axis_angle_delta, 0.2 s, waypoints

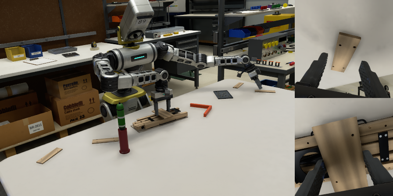R 359 -55 817, 0 -1 -100, -16 -99 1, 64. L 490 710 800, 43 26 -87, -53 85 -1, 55. Base. Camera 1396 -961 1398, -74 58 -34, 63 77 -7

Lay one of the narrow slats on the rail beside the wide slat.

right position: -0.1 0.0 -0.2; rotation: 0.76 0.65 0.00 0.3; gripper: 5.4
left position: 0.1 0.1 -0.8; rotation: 0.00 0.00 -1.00 0.5
base: 0.0 0.0 0.0
